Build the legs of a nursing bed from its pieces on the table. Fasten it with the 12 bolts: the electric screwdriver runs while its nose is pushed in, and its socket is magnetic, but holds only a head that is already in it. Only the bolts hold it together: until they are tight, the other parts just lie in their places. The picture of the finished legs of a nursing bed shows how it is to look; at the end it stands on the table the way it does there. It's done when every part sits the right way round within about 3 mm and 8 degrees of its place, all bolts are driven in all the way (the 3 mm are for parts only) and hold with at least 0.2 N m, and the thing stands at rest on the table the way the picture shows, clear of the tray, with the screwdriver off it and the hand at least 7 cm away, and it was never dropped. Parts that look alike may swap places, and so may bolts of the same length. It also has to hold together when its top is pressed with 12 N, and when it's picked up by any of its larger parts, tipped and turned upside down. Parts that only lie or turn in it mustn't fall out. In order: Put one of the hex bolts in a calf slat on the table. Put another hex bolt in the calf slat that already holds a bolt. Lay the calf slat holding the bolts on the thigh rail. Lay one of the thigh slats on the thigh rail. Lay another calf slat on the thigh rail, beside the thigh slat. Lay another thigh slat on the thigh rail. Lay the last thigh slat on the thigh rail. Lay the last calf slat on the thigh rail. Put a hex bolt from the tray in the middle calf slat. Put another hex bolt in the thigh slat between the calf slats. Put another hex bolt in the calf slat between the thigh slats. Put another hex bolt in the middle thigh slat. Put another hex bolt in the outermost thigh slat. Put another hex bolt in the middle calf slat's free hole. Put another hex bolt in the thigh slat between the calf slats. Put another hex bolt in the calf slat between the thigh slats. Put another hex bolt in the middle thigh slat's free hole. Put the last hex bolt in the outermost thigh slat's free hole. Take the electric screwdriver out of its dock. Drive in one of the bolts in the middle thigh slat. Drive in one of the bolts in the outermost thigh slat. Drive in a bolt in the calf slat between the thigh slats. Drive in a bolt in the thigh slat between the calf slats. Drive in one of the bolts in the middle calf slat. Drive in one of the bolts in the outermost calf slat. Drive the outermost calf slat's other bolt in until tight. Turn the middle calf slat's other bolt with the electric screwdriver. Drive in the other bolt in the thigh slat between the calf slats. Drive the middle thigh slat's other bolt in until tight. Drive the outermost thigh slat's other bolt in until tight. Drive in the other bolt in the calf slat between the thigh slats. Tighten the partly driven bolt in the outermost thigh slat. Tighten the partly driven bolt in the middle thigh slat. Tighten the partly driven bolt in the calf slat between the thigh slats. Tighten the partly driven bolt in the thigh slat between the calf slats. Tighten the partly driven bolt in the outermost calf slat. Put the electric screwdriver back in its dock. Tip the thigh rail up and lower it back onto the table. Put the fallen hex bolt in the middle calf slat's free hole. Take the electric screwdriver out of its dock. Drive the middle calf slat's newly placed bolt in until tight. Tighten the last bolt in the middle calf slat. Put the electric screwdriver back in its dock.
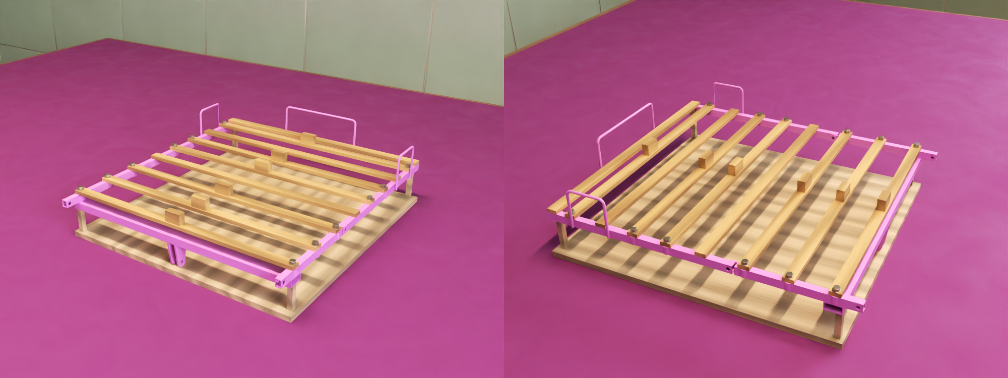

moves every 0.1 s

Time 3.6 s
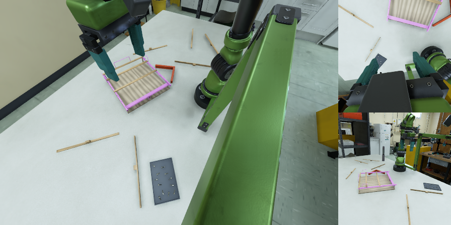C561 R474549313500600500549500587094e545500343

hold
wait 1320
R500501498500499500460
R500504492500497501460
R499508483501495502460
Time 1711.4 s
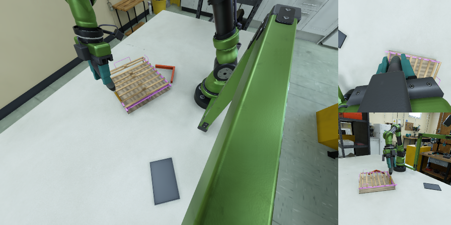C561 R439578328484595474415500552034e524507353

R500501500
hold
hold
hold
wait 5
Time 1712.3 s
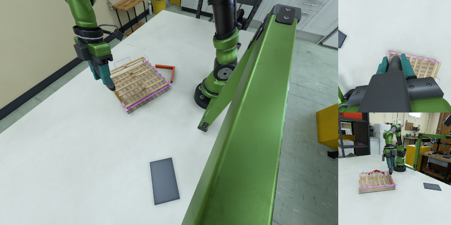C561 R439578328484595474415500552034e524507353

hold
hold
hold
hold
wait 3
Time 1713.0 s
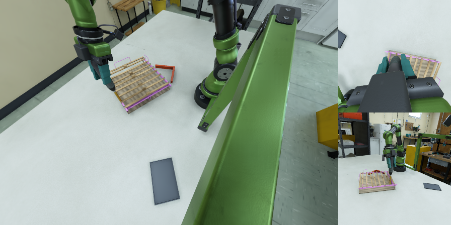C561 R439578328484595474415500552034e524507353

hold
hold
hold
hold
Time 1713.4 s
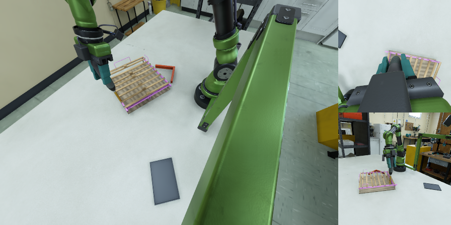C561 R439578328484595474415500552034e524507353

hold
hold
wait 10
R500500500500501499500
R500498500500503499500
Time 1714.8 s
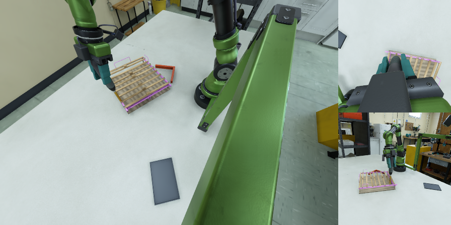C561 R439578328484595474415500553034e524507353

R499496500500510499500
R498493500500517500500
R497492500500522501500
R497493501500526500500
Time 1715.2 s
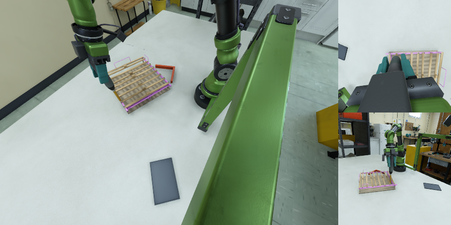C561 R438576328478595479432500573034e526506351

R497494500500526500500
R496496500500525500500
R497498500500521500500
R497501501500517500500
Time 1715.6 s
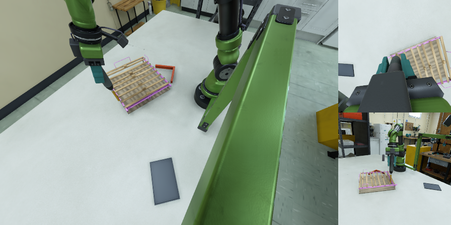C561 R437575328472595488460500592034e528505348

R499503501500511500500
R500503500500505500500
R500502500500502500500
hold
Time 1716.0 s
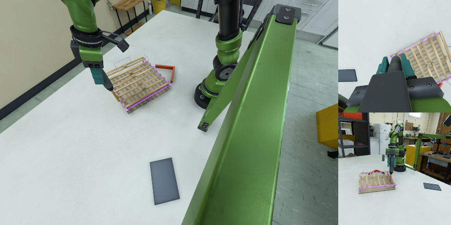C561 R436577329471595490468500595034e528505347

hold
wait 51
R501499501
R502500503
R502501504
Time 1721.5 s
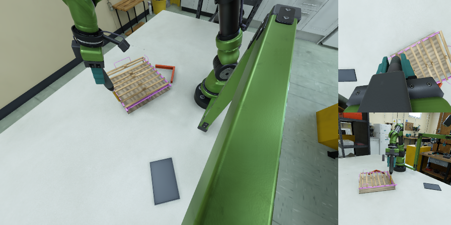C561 R437577329471595490468500595034e528505348

R502502503
R501501502
R501501501
R500501501
